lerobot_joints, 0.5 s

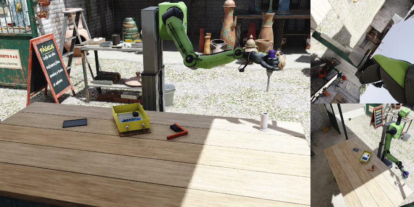R joints 30 33 75 -25 -63, 703 -516 1152, 54 -84 -5, 84 54 -6, 0, tips 37 64 102, 19 34 72, 5 33 71, -9 30 65. Torso joints 813. Base. Camera 536 -2216 1590, -26 89 -37, 96 27 -3
{"j1.pos": 29.9, "j2.pos": 33.0, "j3.pos": 75.4, "j4.pos": -24.8, "j5.pos": -62.9, "grip.pos": 0, "thumb_x.pos": 36.8, "thumb_y.pos": 63.9, "thumb_z.pos": 102.4, "index_x.pos": 19.4, "index_y.pos": 34.2, "index_z.pos": 72.3, "middle_x.pos": 5.3, "middle_y.pos": 33.2, "middle_z.pos": 71.4, "ring_x.pos": -8.9, "ring_y.pos": 30.0, "ring_z.pos": 65.4, "t1.pos": 812.8, "forward.pos": 0.0, "left.pos": 0.0, "turn_left.pos": 0.0}

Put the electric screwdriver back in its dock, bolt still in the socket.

{"j1.pos": 29.8, "j2.pos": 32.9, "j3.pos": 76.0, "j4.pos": -25.6, "j5.pos": -62.7, "grip.pos": 0, "thumb_x.pos": 34.3, "thumb_y.pos": 66.3, "thumb_z.pos": 101.3, "index_x.pos": 21.6, "index_y.pos": 45.4, "index_z.pos": 54.5, "middle_x.pos": 6.3, "middle_y.pos": 45.2, "middle_z.pos": 57.4, "ring_x.pos": -10.1, "ring_y.pos": 43.8, "ring_z.pos": 54.0, "t1.pos": 778.5, "forward.pos": 0.1, "left.pos": 0.0, "turn_left.pos": 0.0}
